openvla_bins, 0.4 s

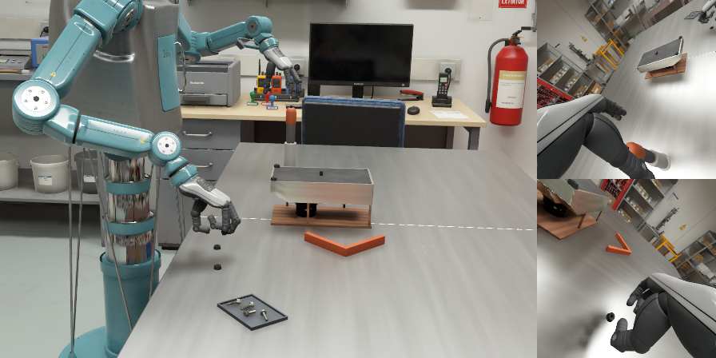R -118 127 1540, 3 97 25, 94 6 -33, 15, tips 17 26 106, 17 68 108, 6 44 74. L 36 -271 2169, -1 96 27, -76 -18 62, 96, tips 15 12 123, 21 -106 124, 4 -106 125. Base. Camera 1323, 2 -96 -26

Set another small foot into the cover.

128 131 129 128 128 128 41 128 128 128 128 128 128 128 128 128 128 128 128 128 128 128 255 128 128 128 128 128 128 128 128 128 128 128 128
